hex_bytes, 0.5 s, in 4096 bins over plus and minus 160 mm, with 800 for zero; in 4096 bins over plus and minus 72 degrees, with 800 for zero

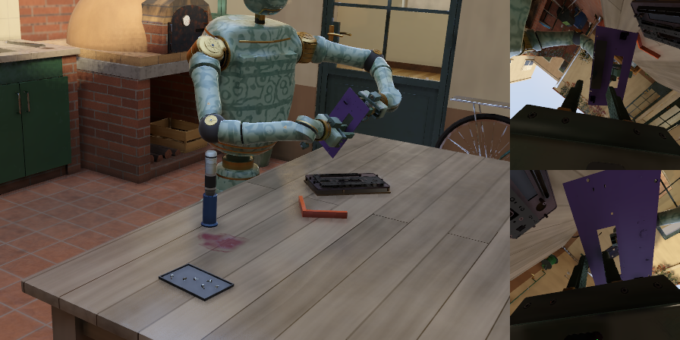R 327 504 2038, 72 17 67, -53 -49 69, 27. L 368 456 2181, -73 4 -68, 63 41 -66, 43. Base. Camera 692, 1 30 95, 100 -5 0

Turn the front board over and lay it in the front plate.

8D468F77B9F4B797FDD2680181A68F7DC94FB6A9B0800800800
